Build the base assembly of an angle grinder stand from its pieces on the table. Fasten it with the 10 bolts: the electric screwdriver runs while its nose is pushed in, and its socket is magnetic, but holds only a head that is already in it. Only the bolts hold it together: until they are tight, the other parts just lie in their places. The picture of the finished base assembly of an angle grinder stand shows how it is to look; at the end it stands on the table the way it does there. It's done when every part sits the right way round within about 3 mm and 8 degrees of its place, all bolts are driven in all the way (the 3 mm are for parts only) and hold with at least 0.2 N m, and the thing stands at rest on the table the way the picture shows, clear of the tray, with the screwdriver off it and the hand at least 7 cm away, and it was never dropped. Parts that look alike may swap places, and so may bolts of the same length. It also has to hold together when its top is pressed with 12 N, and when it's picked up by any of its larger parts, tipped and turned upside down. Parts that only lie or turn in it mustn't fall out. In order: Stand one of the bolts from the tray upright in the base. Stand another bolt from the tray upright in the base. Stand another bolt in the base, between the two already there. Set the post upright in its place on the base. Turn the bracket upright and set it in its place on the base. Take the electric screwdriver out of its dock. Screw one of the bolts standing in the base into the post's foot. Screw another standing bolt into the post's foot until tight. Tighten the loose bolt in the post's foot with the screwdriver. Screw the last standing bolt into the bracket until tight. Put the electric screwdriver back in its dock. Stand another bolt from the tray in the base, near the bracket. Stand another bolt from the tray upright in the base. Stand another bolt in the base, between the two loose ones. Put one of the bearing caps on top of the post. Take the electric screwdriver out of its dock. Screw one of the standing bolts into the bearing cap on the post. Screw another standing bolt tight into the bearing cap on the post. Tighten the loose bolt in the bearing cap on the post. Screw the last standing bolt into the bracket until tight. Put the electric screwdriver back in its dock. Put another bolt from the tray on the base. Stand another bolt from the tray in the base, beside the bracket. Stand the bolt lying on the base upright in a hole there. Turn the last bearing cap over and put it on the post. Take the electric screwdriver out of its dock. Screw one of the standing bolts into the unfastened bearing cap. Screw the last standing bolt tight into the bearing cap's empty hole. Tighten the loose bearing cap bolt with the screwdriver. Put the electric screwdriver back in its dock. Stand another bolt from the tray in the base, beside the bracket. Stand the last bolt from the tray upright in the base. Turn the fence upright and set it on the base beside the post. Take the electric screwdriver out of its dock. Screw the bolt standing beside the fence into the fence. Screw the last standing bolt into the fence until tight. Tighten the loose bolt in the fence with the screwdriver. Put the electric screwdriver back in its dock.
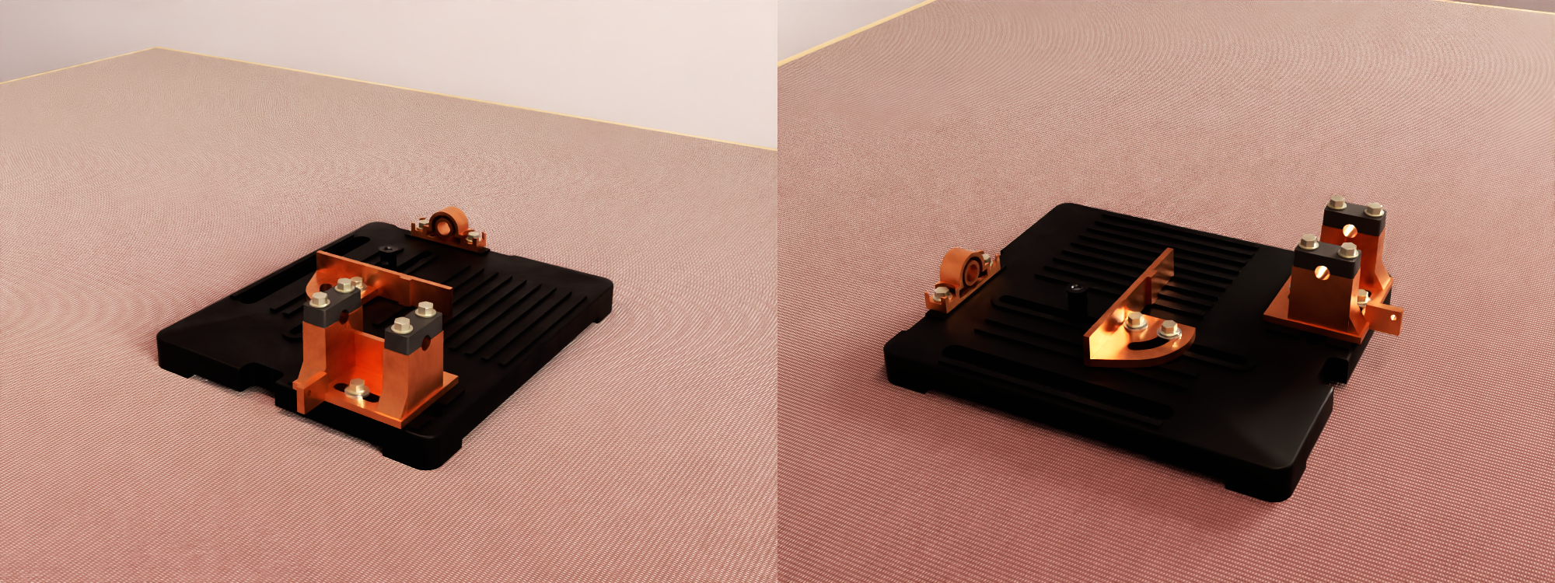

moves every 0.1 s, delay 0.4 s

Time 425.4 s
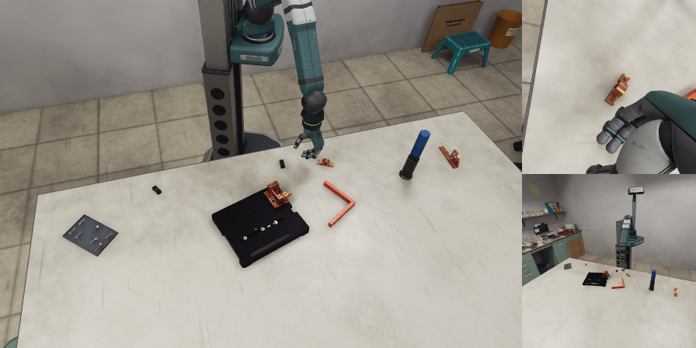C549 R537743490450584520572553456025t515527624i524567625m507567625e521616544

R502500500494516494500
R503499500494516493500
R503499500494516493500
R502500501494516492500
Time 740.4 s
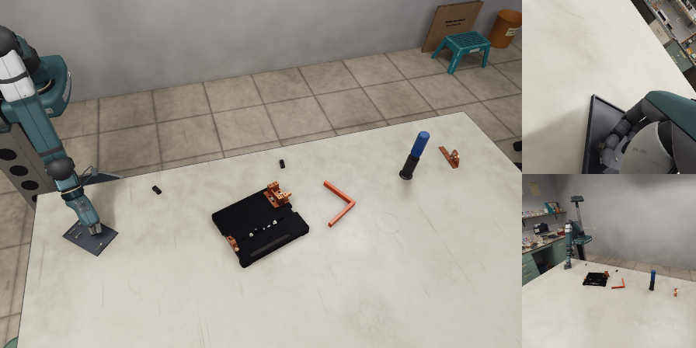C549 R366758415493600495559500419000t517538605i519552607m507544566e331627473

R500493500
R500496500
hold
R500500500
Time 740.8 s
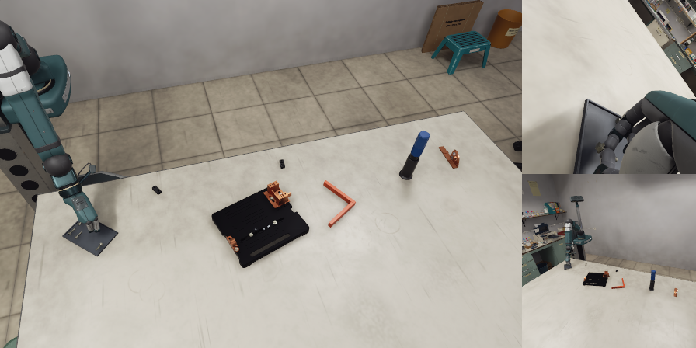C549 R366754415493600495559500419000t517538605i519552607m507544563e329624475

hold
hold
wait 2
Rt502507497i502492494
R500496500
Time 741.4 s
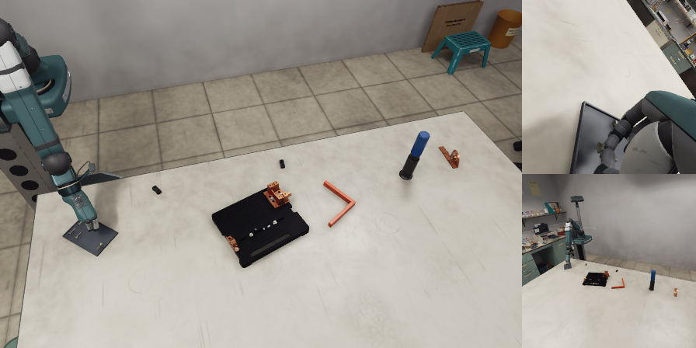C549 R366753415493600495559500419000t517538605i519552607m507545563e329623475

R500490500
R500484500
R500479500
R500480500
R500484499
R500492499
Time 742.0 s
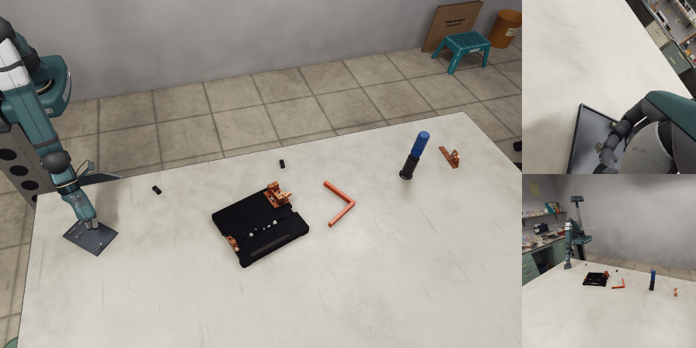C549 R366750415493600495559500419000t518538605i519551607m507545563e328620477

hold
R500499500
hold
hold
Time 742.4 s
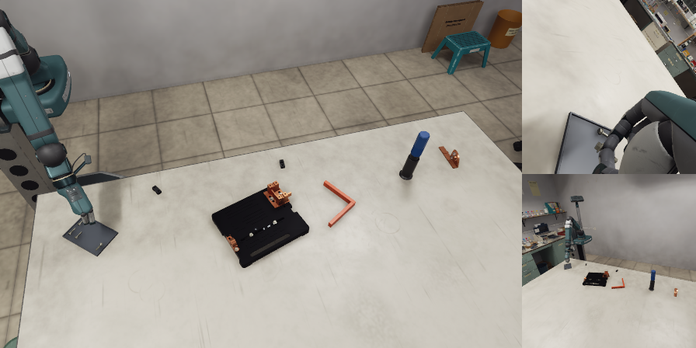C549 R366743415493600495559500419000t518538605i519551607m507545563e326616481

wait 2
B501500500
B506500500
B514500500
B524500500
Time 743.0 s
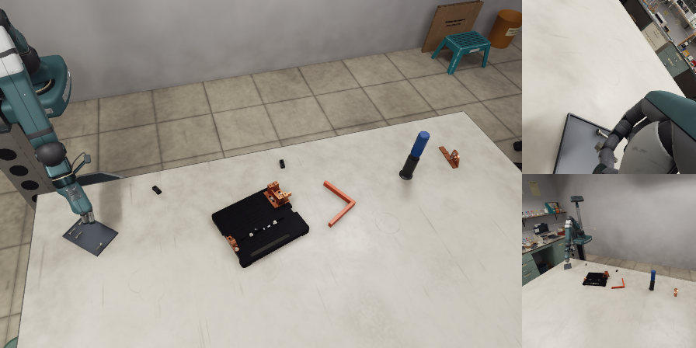C549 R366743415493600495559500419000t518538605i519551607m507545563e326616481

B534500500
B543500500
B551500500
B557500500
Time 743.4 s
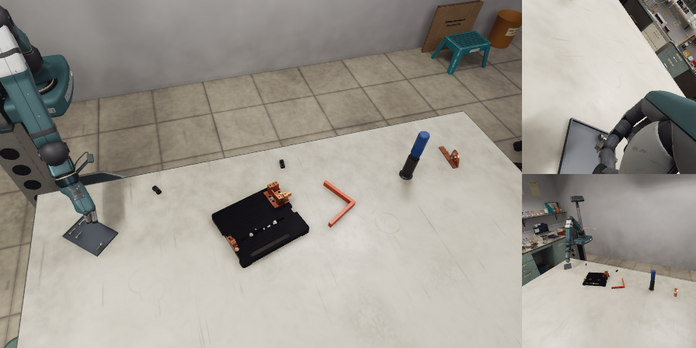C549 R371743416493600495559500419000t518538605i519551607m507545563e331616482

B562500500
B567500500
B571500500
B573500500
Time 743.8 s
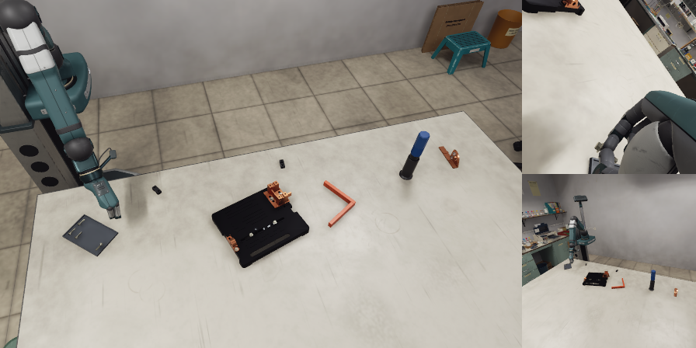C549 R390743421493600495559500419000t518538605i519551607m507545563e350616487

B574500500
B573500500
B571500500
B568500500
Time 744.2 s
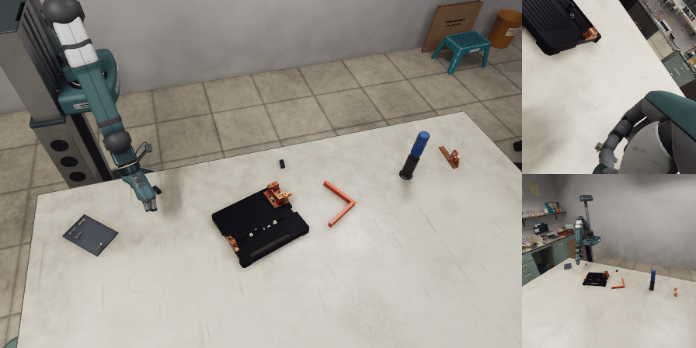C549 R418743428493600495559500419000t518538605i519551607m507545563e378616494

B563500500
B558500500
Rt500507497 B551500500
B544500499
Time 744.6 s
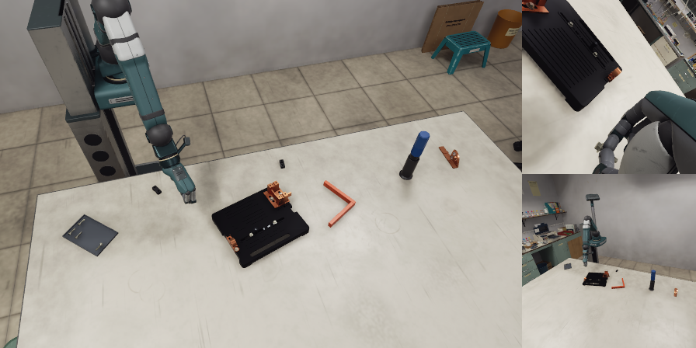C549 R446743436493600495559500419000t518538605i519551607m507545563e406616501

B535500499
R499500500 B526500500
B516500500
B507500500
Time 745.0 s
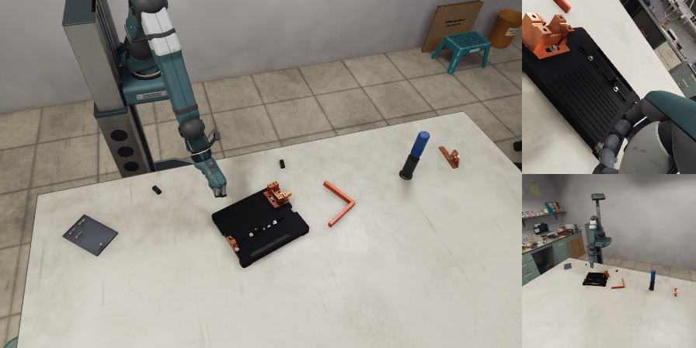C549 R467743441493600495559500419000t518538605i519551607m507545563e427616507

hold
hold
hold
hold
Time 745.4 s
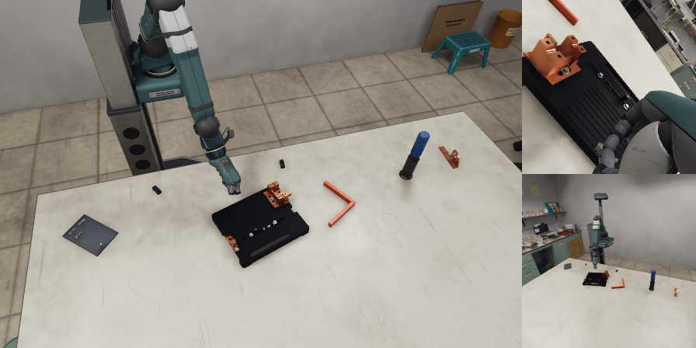C549 R475743443493600495558500419000t518538605i519551607m507545563e435616508

hold
hold
hold
hold
